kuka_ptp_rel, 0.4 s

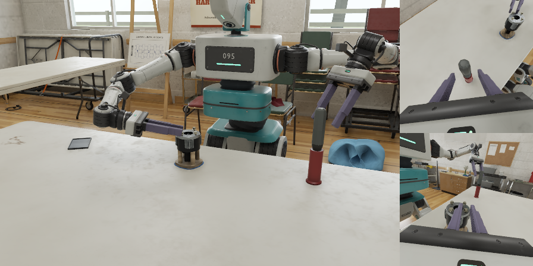R joints 68 34 -77 62 -26 84 -97, 476 -48 131, -37 91 -19, 93 38 0, 23. L joints 83 106 -68 118 114 -71 -25, 389 403 199, 46 -35 -82, -61 -79 -1, 70. Torso joints 260. Base. Camera 1467 507 515, -85 -41 -33, -43 90 -1

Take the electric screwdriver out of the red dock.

R: PTP_REL {A1 0.67, A2 0.41, A3 0.33, A4 -0.40, A5 0.16, A6 1.01, A7 0.53}
L: PTP_REL {A1 -2.45, A2 -2.06, A3 -2.59, A4 1.09, A5 -3.13, A6 5.16, A7 1.56}
